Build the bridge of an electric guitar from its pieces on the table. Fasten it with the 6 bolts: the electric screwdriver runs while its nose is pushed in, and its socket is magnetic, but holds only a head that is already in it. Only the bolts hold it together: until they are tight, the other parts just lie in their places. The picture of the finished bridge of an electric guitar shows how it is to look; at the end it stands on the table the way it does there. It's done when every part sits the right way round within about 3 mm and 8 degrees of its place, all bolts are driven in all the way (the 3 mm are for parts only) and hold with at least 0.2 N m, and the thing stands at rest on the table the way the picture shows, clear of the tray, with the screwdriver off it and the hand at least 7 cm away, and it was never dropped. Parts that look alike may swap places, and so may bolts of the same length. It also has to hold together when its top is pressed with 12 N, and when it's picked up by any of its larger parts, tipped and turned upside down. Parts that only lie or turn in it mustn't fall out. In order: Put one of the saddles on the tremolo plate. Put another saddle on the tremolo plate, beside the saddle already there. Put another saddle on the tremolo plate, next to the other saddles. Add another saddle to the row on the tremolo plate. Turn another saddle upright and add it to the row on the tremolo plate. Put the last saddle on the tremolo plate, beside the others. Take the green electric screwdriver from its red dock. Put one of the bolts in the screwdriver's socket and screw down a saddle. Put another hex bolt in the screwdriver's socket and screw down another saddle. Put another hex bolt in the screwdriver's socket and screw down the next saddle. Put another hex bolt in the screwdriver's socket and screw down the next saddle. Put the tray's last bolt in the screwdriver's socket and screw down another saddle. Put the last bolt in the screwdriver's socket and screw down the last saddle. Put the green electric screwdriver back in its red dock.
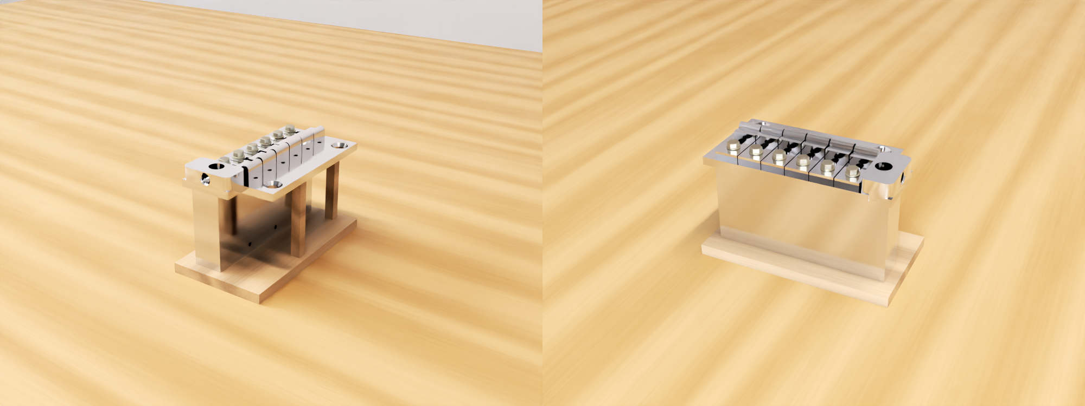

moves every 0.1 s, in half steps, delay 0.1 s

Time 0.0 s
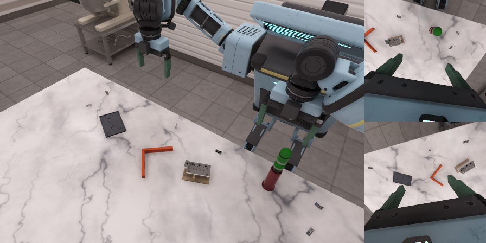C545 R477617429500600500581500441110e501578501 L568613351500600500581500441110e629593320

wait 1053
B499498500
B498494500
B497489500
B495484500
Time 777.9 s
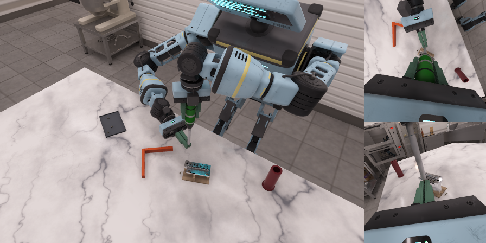C545 R509676389555517418417499444002e457656507 L509636389500600501599500511035e583597373

R498494501
hold
R501496502 L502500499500510500500
L502500499500532500500
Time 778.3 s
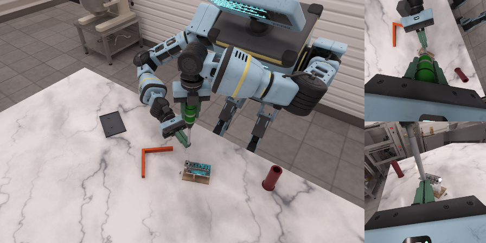C545 R509675389555517418417499444002e457656507 L509636389500600501600500510035e583597373

L502500499500552500500
L500498500500560500500
L500498500500562500500
L501500502498562501500
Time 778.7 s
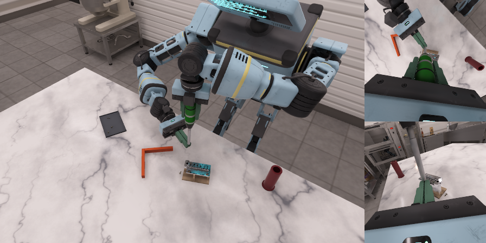C545 R509675389555517418417499444001e457655507 L509636389500600501597500477035e583598373

L503500500498562501500e503494500
Re499494498 L503498500500560500500e504482502
L500498500500560500500
L500496500498562501500
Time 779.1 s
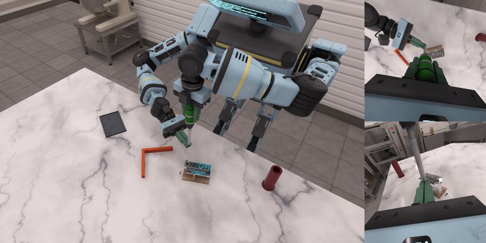C545 R509674389555516418417499444001e456655507 L510635389500600501573501432035e583598373

L500506500499552498500
L499498498500528500500
hold
L500498500
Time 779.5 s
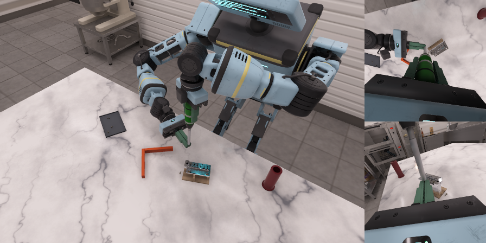C545 R509675389555517418417499444001e457655507 L509636389500600501550500413035e583597373

R500498500
hold
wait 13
R500500500500500500514
R500500500500500500508
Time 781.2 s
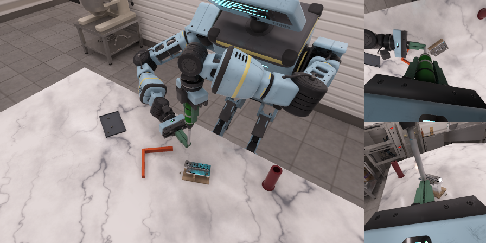C545 R509675389555517418417499444003e457655507 L509636389500600501550500414035e583598373

hold
hold
hold
hold
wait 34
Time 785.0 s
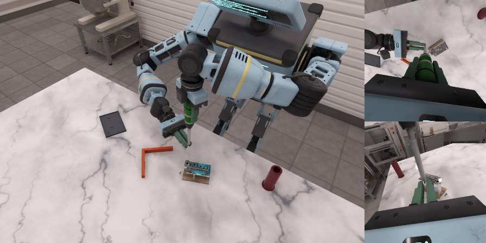C545 R509675389555517418417499444008e457655507 L509636389500600501550500414035e583598373

hold
hold
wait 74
R498502504
R495504507 L500496500
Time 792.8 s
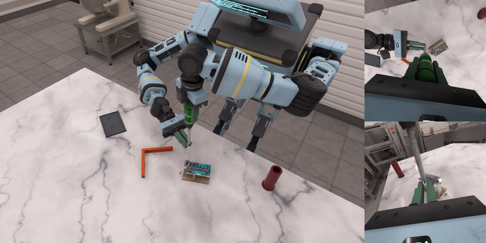C545 R509675389555517418417499444008e457655507 L509636389500600501550500414035e583598373

R492504512
R486504517498500504503 L503494500
R477506522497498515500 L503496497
R468508524493494526500 L502498490
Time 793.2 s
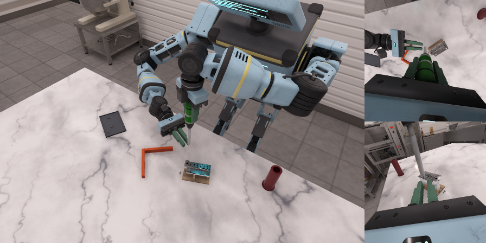C545 R506676392555518418417497444011e457655510 L510635389500600501550500414035e583597373

R458508527489490540500 L507506476
R452508529486486553500 L514512463
R447504530484482560500 L517518455
R446506532484480562500 L517520452
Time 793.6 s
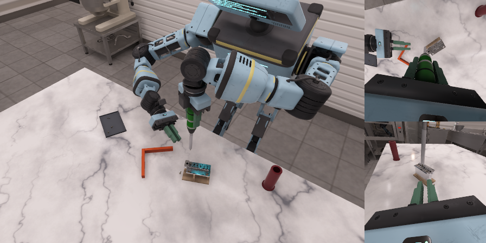C545 R498677397554527420426471440011e455651516 L511637385500600501550500414035e585598371

R442506530484478562500 L511522460
R440504528486474561500 L504518471
R443504529487472560500 L503514485
R443504529487470560500 L502510493
